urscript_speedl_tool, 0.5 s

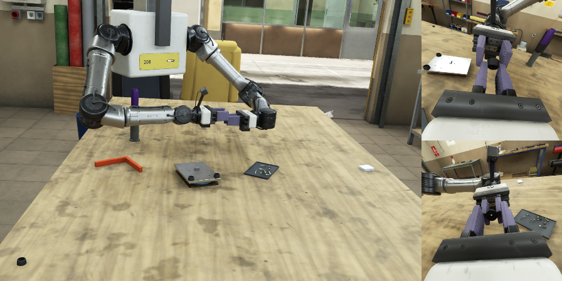R 77 443 1717, 94 1 33, 33 0 -94, 34. L 100 466 1728, -94 0 -34, -34 0 94, 19. Base. Camera 633, 2 31 95, 100 -6 0

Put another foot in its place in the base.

speedl(in_tool([0.000, 0.001, -0.042, 0.00, 0.00, 0.00]), a=5) # right
rq_move(162) # right
speedl(in_tool([0.000, 0.000, -0.007, 0.00, 0.00, 0.00]), a=5) # left
rq_move(255) # left
set_base([0.000, 0.000, 0.000])
